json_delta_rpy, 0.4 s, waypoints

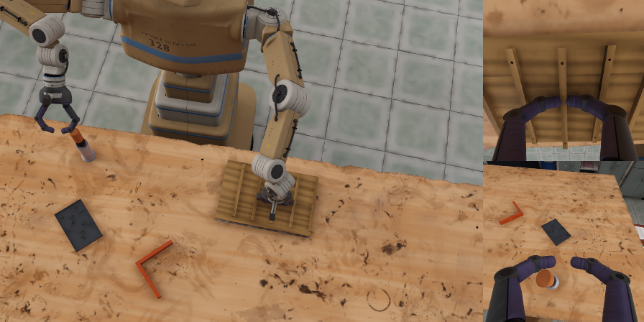R 461 -298 231, 74 7 -67, 9 -100 -1, 20, tips 0 -19 130, 0 18 131. L 505 377 28, -7 0 -100, -3 -100 0, 5, tips 0 11 130, 0 -10 130. Base. Camera 1052 314 1742, -37 -4 -93, -15 99 2

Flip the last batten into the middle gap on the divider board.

{"right": {"position": {"x": -0.2, "y": 0.1, "z": 0.2}, "index": {"index_x": 0.0, "index_y": 0.0, "index_z": 0.1}}, "left": {"position": {"x": -1.3, "y": -0.1, "z": -4.3}, "rotation": {"roll": 0.1, "pitch": 0.0, "yaw": 0.0}, "grip": 0.00, "thumb": {"thumb_x": 0.0, "thumb_y": -2.5, "thumb_z": -1.0}, "index": {"index_x": 0.0, "index_y": 4.0, "index_z": -1.5}}}
